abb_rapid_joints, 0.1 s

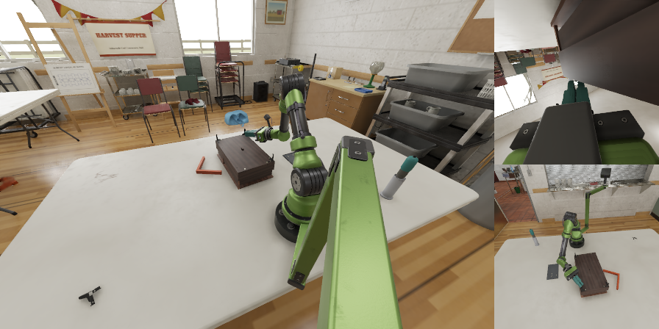R joints 53 41 -14 112 94 82 6, 376 -384 120, 96 -14 -24, 14 99 0, 6. Camera 16 421 561, 33 -73 -60, -91 -41 0
MoveAbsJ [53.2,41.5,-14.0,111.9,94.1,82.4,5.7], vmax, fine, tool0;
g_MoveTo 6.0;

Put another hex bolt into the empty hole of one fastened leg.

MoveAbsJ [53.1,41.5,-14.0,111.8,94.1,82.4,5.7], vmax, fine, tool0;
g_MoveTo 20.0;
